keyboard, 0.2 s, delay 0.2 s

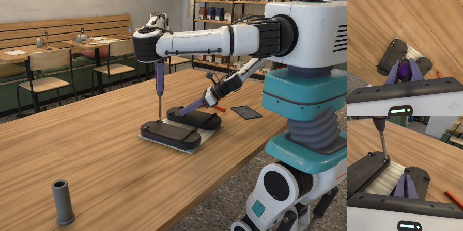R 44 505 1194, -80 58 16, 20 0 98, 7. L -57 364 1124, -1 100 0, -17 0 98, 32. Base. Camera 565, 0 40 92, 100 0 0

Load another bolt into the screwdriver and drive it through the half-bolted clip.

L> x32
